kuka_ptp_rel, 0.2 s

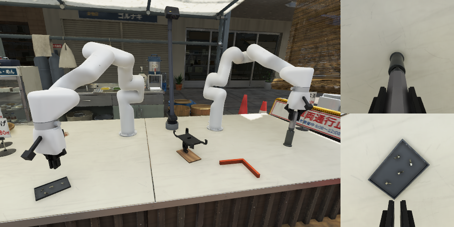R joints 8 29 -40 108 23 52 -25, 543 -586 103, 0 0 -100, -31 -95 0, 8. L joints 58 -15 -99 119 -17 60 -48, 392 669 193, 0 0 -100, -26 -97 0, 30. Camera 1206 -245 491, -94 18 -29, 18 98 2

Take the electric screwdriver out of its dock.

R: PTP_REL {A1 -1.65, A2 0.62, A3 1.73, A4 0.17, A5 0.73, A6 -0.89, A7 -13.96}
R: GRIP(9.0)
L: PTP_REL {A1 -3.99, A2 2.44, A3 3.75, A4 -1.83, A5 3.03, A6 2.62, A7 -2.20}
L: GRIP(0.0)
